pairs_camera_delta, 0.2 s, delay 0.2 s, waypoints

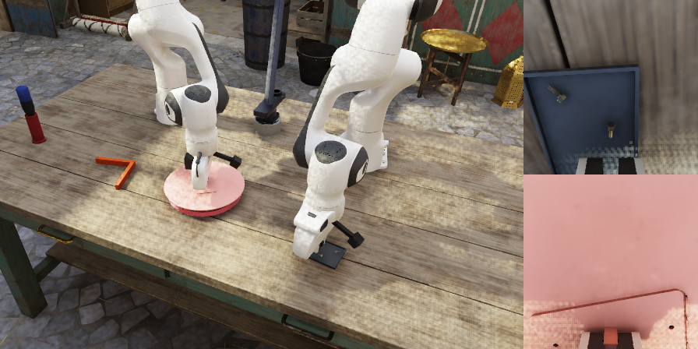R -167 13 1314, -1 80 60, -4 60 -80, 7. L 143 175 1123, -2 81 59, -56 48 -68, 10. Camera 1603, 2 -81 -59

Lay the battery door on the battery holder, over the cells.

R: position x=-4 y=+3 z=+2 rotation rx=+0.1 ry=-0.1 rz=+0.3 grip=-7 | L: position x=+1 y=+0 z=+0 rotation rx=+0.0 ry=+0.4 rz=+0.7
